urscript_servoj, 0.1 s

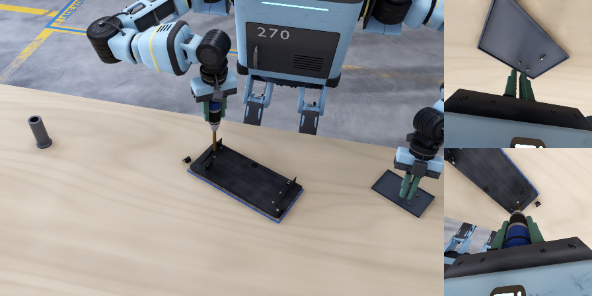R joints 92 45 -74 133 -98 101 -129, 350 -168 191, 0 0 -100, 56 -83 0, 35. L joints 87 83 -103 126 43 -48 55, 381 381 40, 37 -5 -93, 12 99 0, 7. Torso joints 447. Base. Camera 1185 43 959, -67 -15 -72, -23 97 1
servoj([1.6098, 0.7817, -1.2838, 2.3172, -1.7169, 1.7683, -2.2469]) # right
rq_move(174) # right
servoj([1.5253, 1.4428, -1.8010, 2.1973, 0.7558, -0.8389, 0.9561]) # left
rq_move(238) # left
set_torso([0.447])
set_base([0.000, 0.000, 0.0000])

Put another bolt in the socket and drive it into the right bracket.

servoj([1.6351, 0.7802, -1.2762, 2.3150, -1.6804, 1.7762, -2.2421]) # right
rq_move(197) # right
servoj([1.5508, 1.4170, -1.8685, 2.1656, 0.7277, -0.8027, 0.9664]) # left
rq_move(235) # left
set_torso([0.448])
